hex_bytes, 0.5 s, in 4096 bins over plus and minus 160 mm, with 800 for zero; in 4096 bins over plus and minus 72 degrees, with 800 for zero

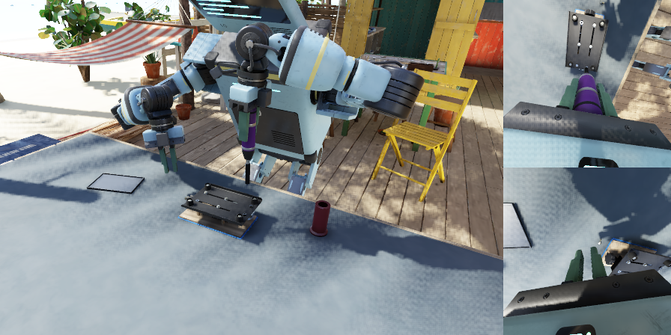R -226 479 877, 16 96 -21, 98 -13 14, 15. L 2 300 737, -4 100 3, 48 0 88, 33. Base. Camera 566, 2 47 88, 100 -4 0

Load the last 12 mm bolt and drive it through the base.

79689F8977F688E359E45800800800800800800FF4800800800
